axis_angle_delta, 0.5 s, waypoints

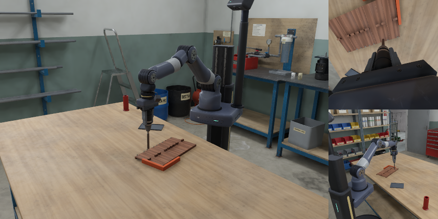R 686 -95 172, 0 0 -100, 99 -15 0, 35. Base. Camera 1839 624 660, -84 -46 -30, -48 88 0

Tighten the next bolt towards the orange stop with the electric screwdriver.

position: -0.2 -0.6 -0.1; rotation: 0.77 0.62 -0.18 0.1; gripper: 0.1
base: 0.0 0.0 0.0
